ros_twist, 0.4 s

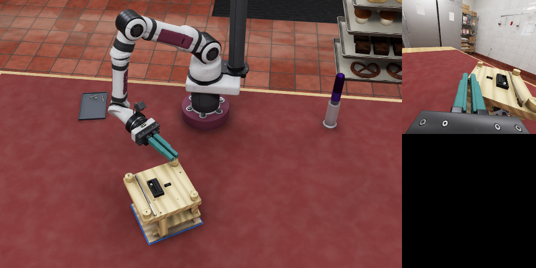R 356 -54 153, 60 78 -15, 79 -61 0, 6. Camera 1340 169 1224, -71 -10 -70, -13 99 -1

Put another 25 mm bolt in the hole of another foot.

twist: {linear: {x: 0.000, y: 0.000, z: 0.000}, angular: {x: 0.00, y: 0.00, z: 0.00}}
gripper: {position: 0.011}
